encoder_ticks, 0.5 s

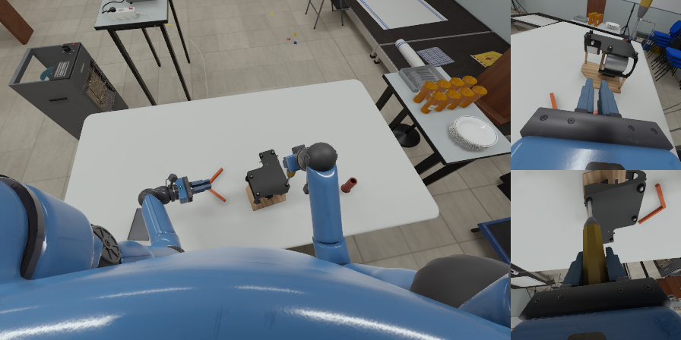R joints -16 -1 129 3 -100 -5, 469 -89 339, 43 18 -88, -39 92 0, 36. L joints 41 -1 72 71 -97 69, 425 238 173, 46 -84 -28, -88 -48 0, 14. Torso joints 831. Base. Camera 93 6 977, 46 4 -89, 9 -100 0
1864,2037,3511,2088,912,1986,36,2510,2042,2868,2856,950,2829,14,831,0,0,2048

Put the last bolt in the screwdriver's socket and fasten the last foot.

1862,2035,3501,2084,921,1985,27,2509,2042,2869,2856,951,2830,14,830,0,0,2048
